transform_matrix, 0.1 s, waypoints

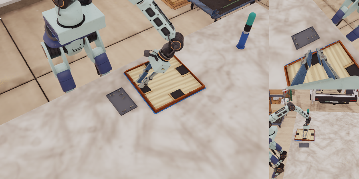R 488 134 71, -21 -50 -84, -96 26 9, 21. Base. Camera 1208 -375 1099, -53 34 -78, 56 83 -1
matrix: -0.177 -0.961 -0.214 0.488 -0.823 0.264 -0.504 0.134 0.540 0.086 -0.837 0.071; gripper: 0.021
base: 0.000 0.000 0.000

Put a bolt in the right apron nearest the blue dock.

matrix: 0.152 -0.988 -0.002 0.476 -0.592 -0.090 -0.801 0.055 0.791 0.123 -0.599 0.049; gripper: 0.025
